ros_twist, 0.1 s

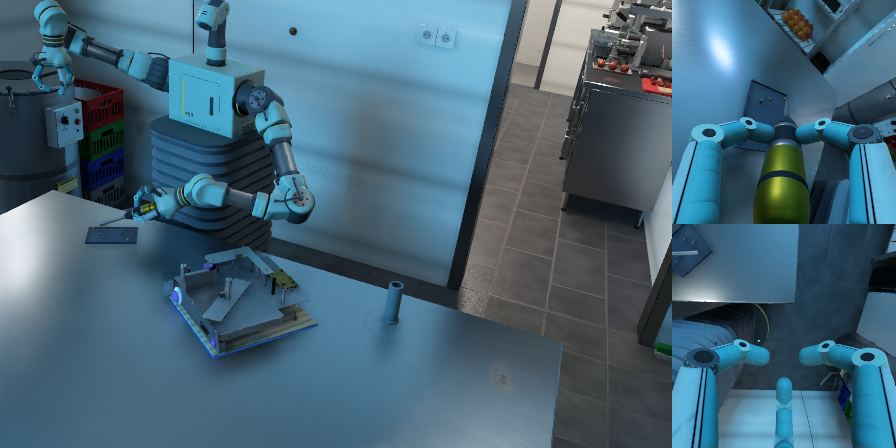R 356 -370 348, 0 0 -100, -34 -94 0, 36, tips 0 -26 133, 23 13 133, -22 13 133. L 440 46 87, 33 -81 -48, -18 -55 81, 28, tips 0 22 131, 18 -9 132, -21 -10 132. Base. Camera 1734 1353 1025, -80 -39 -46, -49 86 11

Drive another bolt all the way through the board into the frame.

right_twist: {linear: {x: 0.000, y: 0.000, z: 0.000}, angular: {x: 0.00, y: 0.00, z: 0.00}}
right_gripper: {position: 0.036}
right_thumb: {thumb_x: 0.000, thumb_y: 0.000, thumb_z: 0.000}
right_index: {index_x: 0.000, index_y: 0.000, index_z: 0.000}
right_middle: {middle_x: 0.000, middle_y: 0.000, middle_z: 0.000}
left_twist: {linear: {x: 0.006, y: -0.015, z: 0.044}, angular: {x: 0.51, y: -0.81, z: -0.57}}
left_gripper: {position: 0.013}
left_thumb: {thumb_x: 0.000, thumb_y: 0.000, thumb_z: 0.000}
left_index: {index_x: 0.000, index_y: 0.000, index_z: 0.000}
left_middle: {middle_x: 0.000, middle_y: 0.000, middle_z: 0.000}
cmd_vel: {linear: {x: 0.000, y: 0.000}, angular: {z: 0.00}}
